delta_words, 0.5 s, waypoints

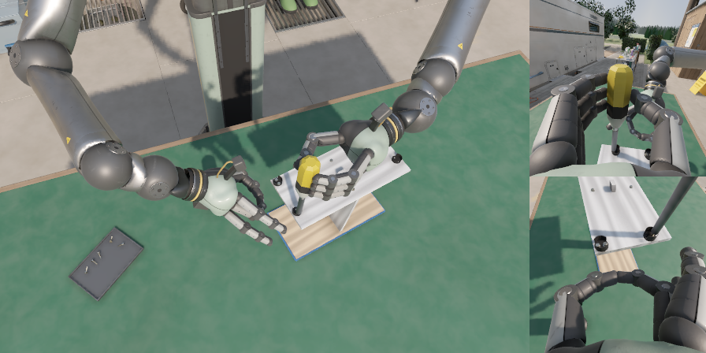R 9 692 337, 79 60 14, 27 -13 -95, 0, tips 0 -8 128, 23 89 139, 0 4 129, -23 88 139. L 86 523 299, -83 0 -56, -56 0 83, 27, tips 0 24 144, 23 -20 146, 0 -20 146, -23 -20 147. Base. Camera 1634, 2 87 49, 100 -2 0

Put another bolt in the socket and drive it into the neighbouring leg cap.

R up 1 away 1 tipaway 0t500501499i500500500m500498499r500500500 L down 2 tipaway 0 close 15t500475490i500514495m500513496r500514495 B500500500
